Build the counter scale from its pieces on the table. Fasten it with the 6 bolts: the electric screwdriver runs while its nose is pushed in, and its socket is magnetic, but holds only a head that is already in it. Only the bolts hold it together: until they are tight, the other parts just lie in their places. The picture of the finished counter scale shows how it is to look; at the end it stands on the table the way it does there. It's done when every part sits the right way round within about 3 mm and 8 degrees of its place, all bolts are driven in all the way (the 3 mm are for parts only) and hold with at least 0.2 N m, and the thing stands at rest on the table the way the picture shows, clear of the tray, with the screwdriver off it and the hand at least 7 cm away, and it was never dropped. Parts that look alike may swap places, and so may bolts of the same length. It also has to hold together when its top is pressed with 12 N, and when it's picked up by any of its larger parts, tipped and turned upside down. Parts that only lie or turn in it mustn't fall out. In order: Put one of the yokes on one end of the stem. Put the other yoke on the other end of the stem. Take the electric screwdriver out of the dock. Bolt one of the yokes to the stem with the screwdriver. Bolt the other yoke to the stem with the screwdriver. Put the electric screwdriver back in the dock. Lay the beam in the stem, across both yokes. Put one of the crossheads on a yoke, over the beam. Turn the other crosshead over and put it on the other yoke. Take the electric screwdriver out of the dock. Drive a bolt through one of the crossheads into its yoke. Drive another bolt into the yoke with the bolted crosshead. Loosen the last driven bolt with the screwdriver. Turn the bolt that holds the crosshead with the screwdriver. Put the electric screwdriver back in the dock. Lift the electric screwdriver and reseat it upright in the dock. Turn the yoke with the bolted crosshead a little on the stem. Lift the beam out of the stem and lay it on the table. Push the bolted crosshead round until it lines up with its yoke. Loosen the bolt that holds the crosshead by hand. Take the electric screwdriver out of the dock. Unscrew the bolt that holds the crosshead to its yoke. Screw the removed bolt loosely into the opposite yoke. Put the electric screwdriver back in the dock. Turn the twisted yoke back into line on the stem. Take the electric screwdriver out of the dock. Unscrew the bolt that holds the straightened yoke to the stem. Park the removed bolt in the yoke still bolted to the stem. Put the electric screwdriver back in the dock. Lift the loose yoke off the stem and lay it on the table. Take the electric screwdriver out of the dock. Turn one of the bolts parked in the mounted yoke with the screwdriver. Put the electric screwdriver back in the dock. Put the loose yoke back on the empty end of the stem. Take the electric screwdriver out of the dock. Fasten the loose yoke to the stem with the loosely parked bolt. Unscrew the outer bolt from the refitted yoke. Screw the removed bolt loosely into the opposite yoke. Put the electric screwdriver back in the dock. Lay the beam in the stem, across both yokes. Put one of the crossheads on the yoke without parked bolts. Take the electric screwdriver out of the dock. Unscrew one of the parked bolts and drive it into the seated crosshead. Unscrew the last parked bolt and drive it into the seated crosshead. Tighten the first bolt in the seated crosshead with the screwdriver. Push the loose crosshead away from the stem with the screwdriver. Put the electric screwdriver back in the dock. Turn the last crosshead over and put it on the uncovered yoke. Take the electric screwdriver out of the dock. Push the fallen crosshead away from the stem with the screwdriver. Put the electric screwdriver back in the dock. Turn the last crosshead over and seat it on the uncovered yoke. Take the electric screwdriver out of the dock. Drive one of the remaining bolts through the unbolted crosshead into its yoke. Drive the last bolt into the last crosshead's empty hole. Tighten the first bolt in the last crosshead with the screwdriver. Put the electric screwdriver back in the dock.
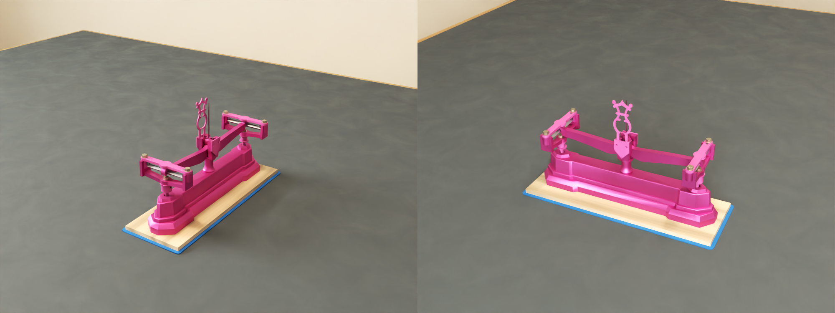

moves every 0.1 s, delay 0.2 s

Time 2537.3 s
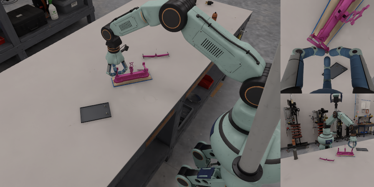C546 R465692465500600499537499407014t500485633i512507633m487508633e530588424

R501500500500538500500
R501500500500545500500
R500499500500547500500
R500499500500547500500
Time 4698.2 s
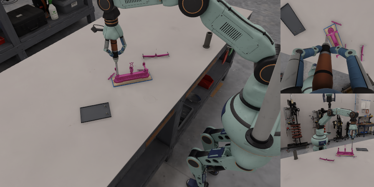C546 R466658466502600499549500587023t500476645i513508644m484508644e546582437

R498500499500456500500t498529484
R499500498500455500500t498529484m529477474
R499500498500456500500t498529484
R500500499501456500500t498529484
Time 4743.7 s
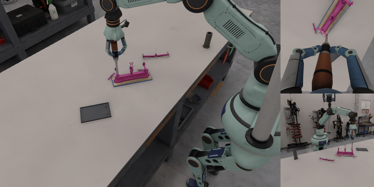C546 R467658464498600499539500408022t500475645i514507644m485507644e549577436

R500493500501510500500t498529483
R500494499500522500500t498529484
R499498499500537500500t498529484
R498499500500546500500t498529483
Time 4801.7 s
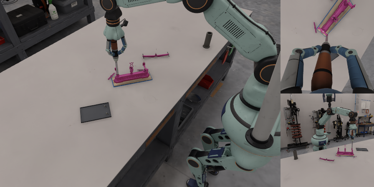C546 R467657464498600499546500411022t500475645i515507644m486507644e549577436

Rt499530483
Rt499530483
Rt499530483m524476477
Rt499530483
Rt499530483
Rt499530483
Rt499530483
Rt499530483
Rt499530483
Rt499530483
Rt499530483
Rt499530483
Rt499530483
Rt499530483i482485486
Rt499530483
Rt499530483
Rt499530483
Rt499530483
Rt499530483
R500499500t499530483
R500497500500502500500t499530483
R500495500500508500500t499530483
R500494500500518500500t499530483
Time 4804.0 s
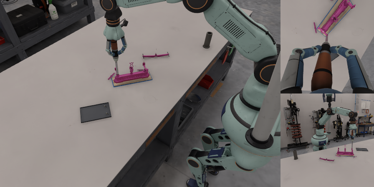C546 R467657464498600499546500411022t500475645i515507644m486507644e549577436

R499495499500532500500t499530483
R498498499500543500500t499530483
R498499500500548500500t499530483
R499499501500549500500t499530483
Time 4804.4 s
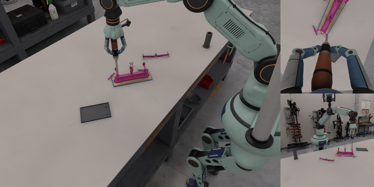C546 R466656464498600500510500401022t500475645i515507644m486507644e549577435

R499499501500550500500t499530483
R499499501500549500500t499530483
R499499500500549500500t499530483
R499500500500550500500t499530483
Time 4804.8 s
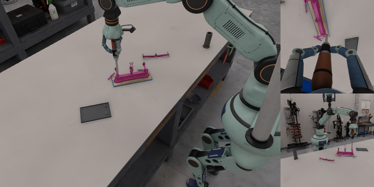C546 R466655464498600502440500420022t500475645i515507644m486507644e548578435

R499500501500549500500t499530483
R500499501499549500500t499530483
R500499501499550500500t499530483
R500499502500550500500t499530483
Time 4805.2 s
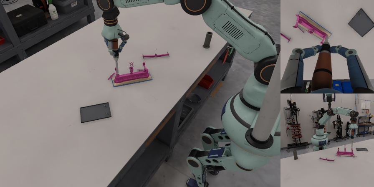C546 R465656464500600503403500474022t500475645i515507644m486507644e547579435

R501499502500550500500t499530483
R501499502500550500500t499530483
R501499502500550500500t499530483
R501499501500550500500t499530483
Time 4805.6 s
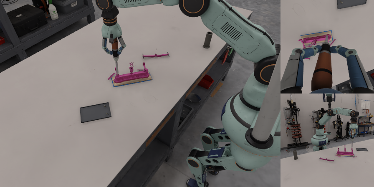C546 R466656465502600501417501556022t500475645i515507644m486507644e546581436

R502499500500549500500t499530483
R502499500500549500500t499530483
R502499500500550500500t499530483
R502499500500550500500t499530483
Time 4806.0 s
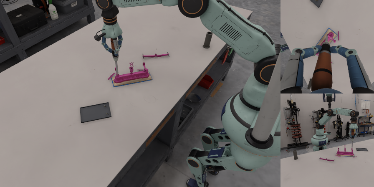C546 R466656466503600500470501595022t500475645i515507644m486507644e546581436

R502499500500550501500t499530483
R502499500500550501500t499530483
R501499499500549500500t499530483
R501500499500549500500t499530483
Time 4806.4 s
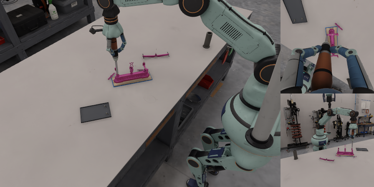C546 R467656466502600498553500585022t500475645i515507644m486507644e547580437

R501500498500550500500t499530483
R501498498499547500500t499530483
R501498499500536500500t499530483
R500499500500524500500t499530483
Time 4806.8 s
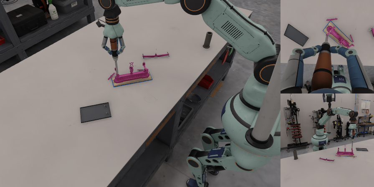C546 R467656465501600498596500527022t500475645i515507644m486507644e548579437

R500500499500512500500t499530483
Rt499530483
R500499500t499530483
Rt499530483
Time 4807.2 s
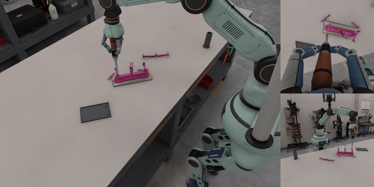C546 R467656465500600497600500496022t500475645i515507644m486507644e548578436

Rt499530483
Rt499530483
Rt499530483
Rt499530483
Rt499530483
Rt499530483
Rt499530483
Rt499530483
Rt499530483
Rt499530483
Rt499530483
Rt499530483
Rt499530483
Rt499530483
Rt499530483
Rt499530483
Rt499530483
Rt499530483
Rt499530483
Rt499530483
Rt499530483
Rt499530483
Rt499530483
Rt499530483
Rt499530483
Rt499530483
R500500500t499530483
R500502499t499530483
R500503499t499530483
R500501500500492500500t499530483
